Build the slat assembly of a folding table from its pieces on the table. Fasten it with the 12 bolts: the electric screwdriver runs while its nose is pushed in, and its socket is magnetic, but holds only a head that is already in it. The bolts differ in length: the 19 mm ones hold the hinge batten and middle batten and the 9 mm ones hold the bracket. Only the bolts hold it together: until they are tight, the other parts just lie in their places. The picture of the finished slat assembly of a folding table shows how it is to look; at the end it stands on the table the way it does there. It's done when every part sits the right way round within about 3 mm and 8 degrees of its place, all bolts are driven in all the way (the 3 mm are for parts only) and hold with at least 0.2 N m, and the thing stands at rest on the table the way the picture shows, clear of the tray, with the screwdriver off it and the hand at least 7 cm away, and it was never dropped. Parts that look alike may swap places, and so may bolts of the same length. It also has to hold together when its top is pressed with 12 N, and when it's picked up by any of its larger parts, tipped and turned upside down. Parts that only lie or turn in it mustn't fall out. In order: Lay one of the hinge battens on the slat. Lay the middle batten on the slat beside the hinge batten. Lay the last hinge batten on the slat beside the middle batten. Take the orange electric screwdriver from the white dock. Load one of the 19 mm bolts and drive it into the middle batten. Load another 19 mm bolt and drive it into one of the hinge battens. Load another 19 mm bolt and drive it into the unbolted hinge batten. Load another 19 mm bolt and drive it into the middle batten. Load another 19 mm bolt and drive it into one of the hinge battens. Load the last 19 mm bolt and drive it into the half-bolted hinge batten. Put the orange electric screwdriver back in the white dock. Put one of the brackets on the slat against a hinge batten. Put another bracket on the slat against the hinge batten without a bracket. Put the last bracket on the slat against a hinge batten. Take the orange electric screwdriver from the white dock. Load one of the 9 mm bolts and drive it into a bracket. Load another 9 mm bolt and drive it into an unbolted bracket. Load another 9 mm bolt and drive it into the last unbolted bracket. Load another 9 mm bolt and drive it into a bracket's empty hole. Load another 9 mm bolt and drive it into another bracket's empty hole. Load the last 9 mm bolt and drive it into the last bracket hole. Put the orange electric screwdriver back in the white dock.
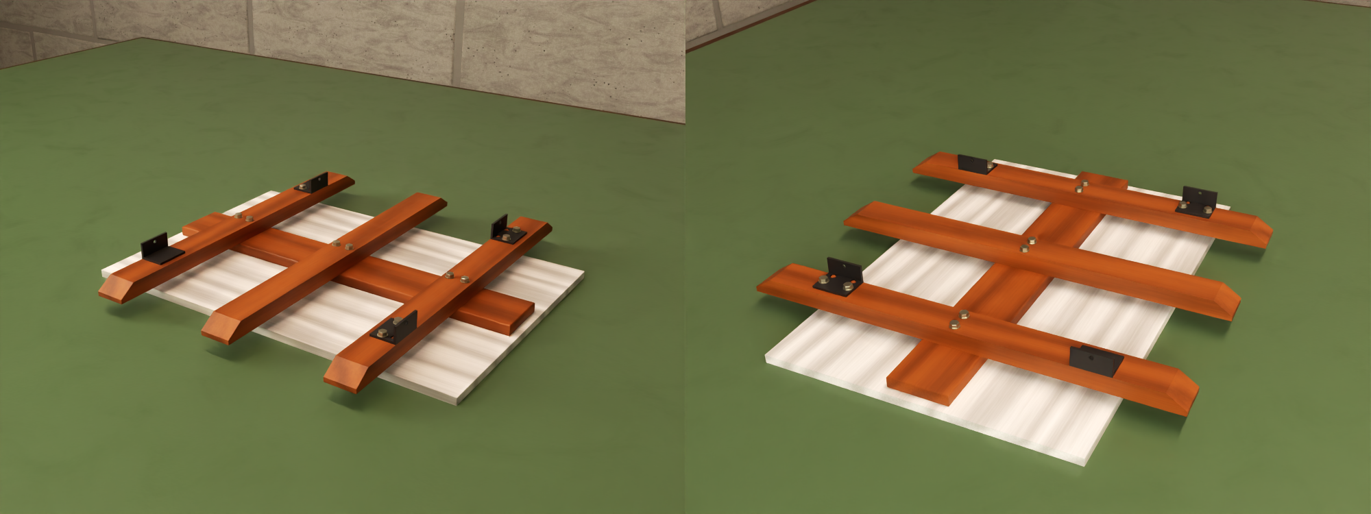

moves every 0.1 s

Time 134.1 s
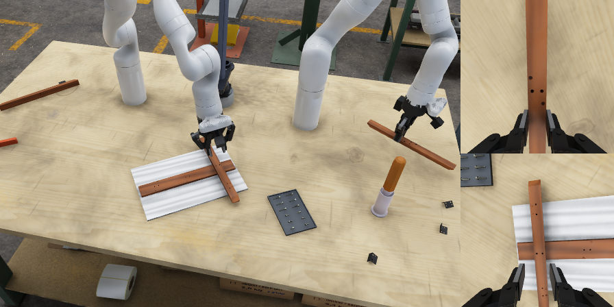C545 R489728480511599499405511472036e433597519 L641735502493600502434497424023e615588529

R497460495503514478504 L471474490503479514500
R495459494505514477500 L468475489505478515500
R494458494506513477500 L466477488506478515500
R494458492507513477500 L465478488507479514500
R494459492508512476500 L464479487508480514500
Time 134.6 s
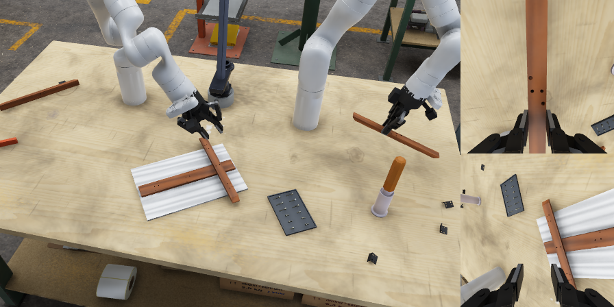C545 R487704476552586497414552500040e404590525 L623721496466594503474494404023e610586527

R494460491509511476500e445506499 L463481487509480515500
R496458490510510476500 L463482487510480515500
R497458490511510476500 L462482487511480514500
R498458491511509476500 L461482487512481514500
R502460492512507475500 L461483488513482514500
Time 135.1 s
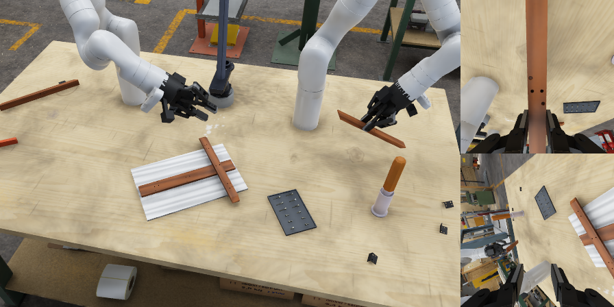C545 R484685472579561497441577523040e380593526 L605712491445583503508509401023e608586523

R507462492512506476500 L462483488514483515500e507505490
R512468492512506478500 L462484488515483515500
R516473493511504480500 L462484487516484514500
R518483495508503485500 L461484487516485514500
R517490497505502490500 L462484487517486514500
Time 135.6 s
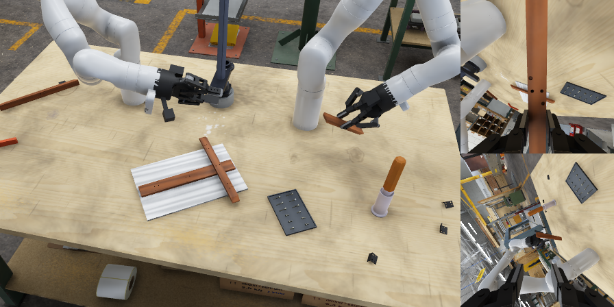C545 R490667467596527496478586545040e367604517 L582702484423564503533544416023e609587516

R514496500 L463485487518487514500
R507500499501501498500 L463484487518487514500
R504500500 L463484487519488514500e508508484
L463485487520489514500
L462485488520491514500
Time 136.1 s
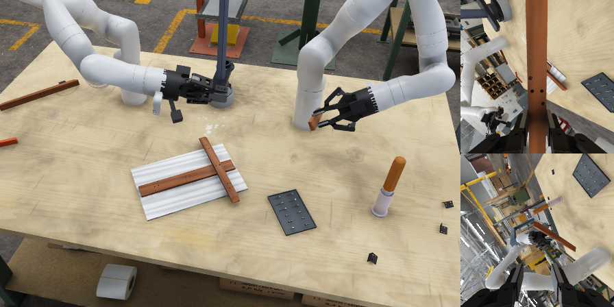C545 R494666467597522496482586548040e367607513 L561694477409541503534578447023e611591507

L463485487520491514500
L463485488521492514500
L463485488521494514500
L463486487522495514500
L463486487522496514500
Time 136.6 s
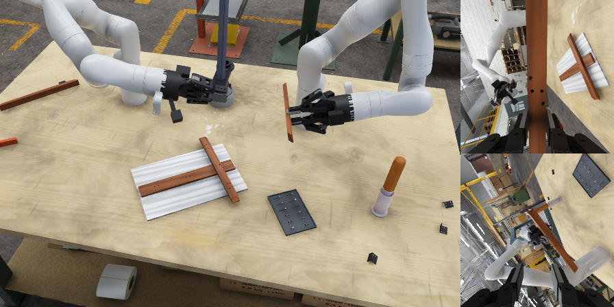C545 R494666467597522496482586548040e367607513 L543686471402519502518597482023e612597494

L462486487522497514500e502518471
L462486487522498513500
L463486487522499513500
L463486488522500513500
L466488489520500513500
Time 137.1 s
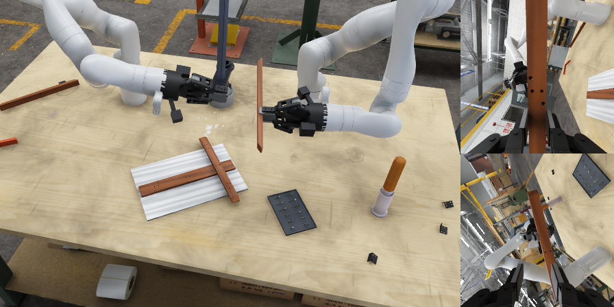C545 R494666467597522496482586548040e367607513 L521677463400492502492596528023e610608477

L471490490518501511500
L479493493513501508500
L486496496508500505500
hold
L498499500
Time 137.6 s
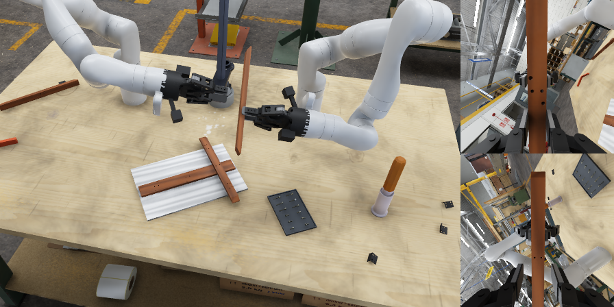C545 R494666467597522496482586548040e367607513 L511674460402479500481586548023e606615467

hold
L500500500
hold
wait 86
R501500500
R504501500500499500500
